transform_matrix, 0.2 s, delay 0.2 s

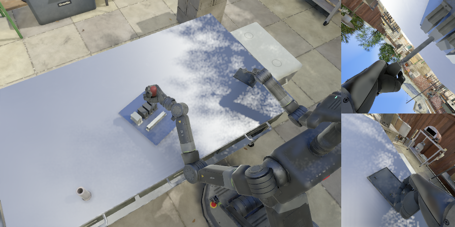R 570 -326 27, 8 1 -100, 65 -76 5, 0, tips 18 38 106, 19 51 108, 7 45 63, -10 42 56, -22 42 51. L 677 398 230, 50 86 -4, -86 50 8, 0, tips 35 -63 103, 20 -36 71, 5 -35 70, -9 -30 65, -21 -29 64. Base. Camera 28 654 1244, 41 -28 -87, -50 -86 4
right matrix: 0.758 0.647 0.085 0.570 0.648 -0.761 0.011 -0.326 0.072 0.046 -0.996 0.027; gripper: 0.000; thumb: 0.018 0.038 0.106; index: 0.019 0.051 0.108; middle: 0.007 0.045 0.063; ring: -0.010 0.042 0.056; little: -0.022 0.042 0.051
left matrix: -0.092 -0.860 0.501 0.677 0.008 0.503 0.864 0.398 -0.996 0.083 -0.039 0.230; gripper: 0.000; thumb: 0.035 -0.063 0.103; index: 0.020 -0.036 0.071; middle: 0.005 -0.035 0.070; ring: -0.009 -0.030 0.065; little: -0.021 -0.029 0.064
base: 0.000 0.000 0.000

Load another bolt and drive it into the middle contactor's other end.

right matrix: 0.370 0.927 0.056 0.552 0.928 -0.372 0.027 -0.264 0.046 0.042 -0.998 0.050; thumb: 0.018 0.042 0.104; index: 0.020 0.048 0.105; ring: -0.010 0.043 0.056; little: -0.021 0.041 0.051
left matrix: -0.095 -0.860 0.501 0.677 0.003 0.503 0.864 0.398 -0.995 0.083 -0.045 0.230; thumb: 0.034 -0.065 0.102; index: 0.022 -0.043 0.056; middle: 0.005 -0.045 0.056; ring: -0.010 -0.041 0.055; little: -0.022 -0.041 0.047
